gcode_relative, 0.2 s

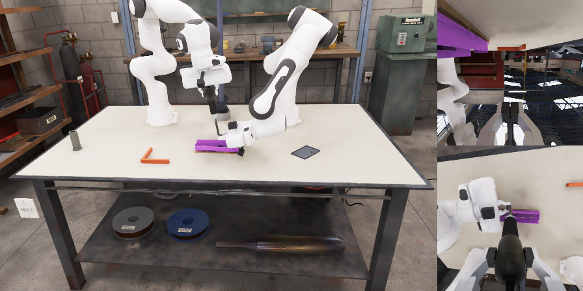R 512 22 307, 0 14 -99, -7 -99 -14, 35. L 509 60 107, 0 -97 -23, 100 0 0, 2. Camera 1770 240 674, -89 -14 -43, -13 99 -5

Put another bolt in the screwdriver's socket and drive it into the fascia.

T1 G91 G1 X0.0 Y0.2 Z0.0 A0.0 B0.0 C0.0 S0.3
T2 G91 G1 X0.0 Y0.2 Z0.0 A0.0 B0.0 C0.0 S0.0
